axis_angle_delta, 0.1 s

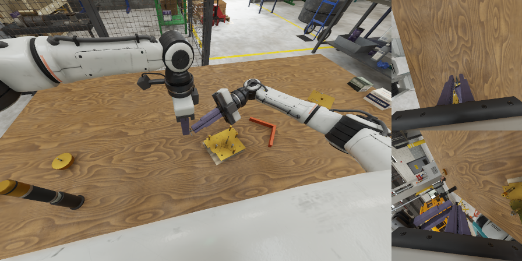R 433 -76 161, -30 90 -30, -49 -42 -76, 2. L 430 -38 172, 0 -1 -100, 100 0 0, 17. Base. Head -12 54. Camera 142 -15 555, 58 -12 -81, -21 -98 0

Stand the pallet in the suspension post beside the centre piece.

right position: 0.0 -0.3 0.0; rotation: -0.71 0.57 -0.41 2.4; gripper: 0.0
left position: 0.7 0.3 1.7; rotation: 0.00 0.00 1.00 3.0; gripper: 5.7
base: 0.0 0.0 0.0
